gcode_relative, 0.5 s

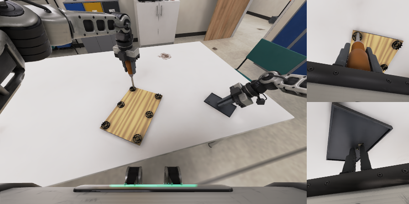R 452 -372 20, 9 49 -87, -98 17 0, 11. L 589 124 141, 0 1 -100, -39 -92 0, 37. Base. Head 0 52. Camera 114 0 470, 62 0 -79, 0 -100 0

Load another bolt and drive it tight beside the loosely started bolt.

T2 G91 G1 X0.1 Y0.4 Z11.5 A0.0 B0.0 C0.0 S26.8
